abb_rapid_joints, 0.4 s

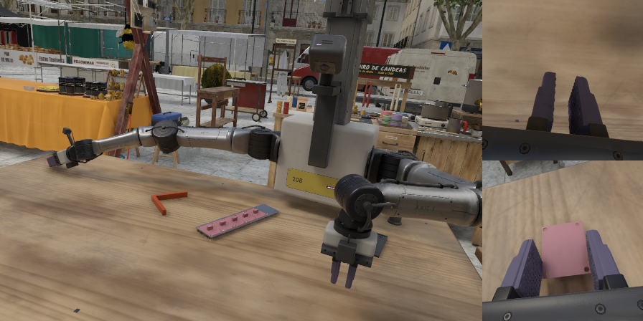R joints 90 78 -127 28 -125 29 80, 320 -1024 41, 9 -90 -42, -100 -10 0, 48. L joints 99 39 -92 97 97 -92 61, 544 186 101, 0 0 -100, -5 100 0, 18. Torso joints 114. Base. Camera 1184 249 501, -86 -42 -28, -46 88 9
T_ROB_R: MoveAbsJ [89.5,77.8,-127.2,28.2,-124.9,28.8,79.9], vmax, fine, tool0;
T_ROB_R: g_MoveTo 48.2;
T_ROB_L: MoveAbsJ [98.7,39.1,-92.3,97.3,97.0,-92.4,61.0], vmax, fine, tool0;
T_ROB_L: g_MoveTo 17.8;
Set_torso [113.7];
Set_base [0.0,0.0,0.0];

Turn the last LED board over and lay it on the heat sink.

T_ROB_R: MoveAbsJ [93.8,77.2,-135.8,28.5,-121.8,27.9,81.4], vmax, fine, tool0;
T_ROB_R: g_MoveTo 38.4;
T_ROB_L: MoveAbsJ [99.5,39.0,-93.1,97.2,97.6,-91.9,60.9], vmax, fine, tool0;
Set_torso [163.1];
